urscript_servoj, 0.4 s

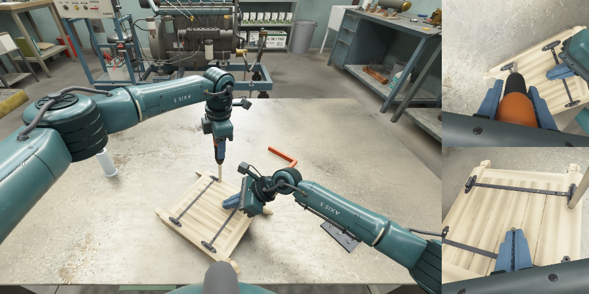R joints 38 31 -59 90 -103 51 -44, 468 -19 46, 13 70 -70, 98 -18 0, 2. L joints 87 3 -93 53 -90 85 -24, 567 5 183, 1 -1 -100, -96 -26 -1, 37. Torso joints 412. Base. Head 0 41. Camera 112 0 588, 76 0 -66, 0 -100 0
servoj([0.6578, 0.5391, -1.0273, 1.5643, -1.8016, 0.8982, -0.7708]) # right
rq_move(251) # right
servoj([1.5258, 0.0485, -1.6235, 0.9271, -1.5746, 1.4908, -0.4230]) # left
rq_move(169) # left
set_torso([0.412])
set_base([0.000, 0.000, 0.0000])
set_head([0.0002, 0.7159])

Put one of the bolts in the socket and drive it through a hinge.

servoj([0.6574, 0.5378, -1.0290, 1.5587, -1.8018, 0.9003, -0.7719]) # right
rq_move(255) # right
servoj([1.5179, 0.0458, -1.6280, 0.9199, -1.5776, 1.4859, -0.4277]) # left
rq_move(192) # left
set_base([0.000, 0.000, 0.0001])
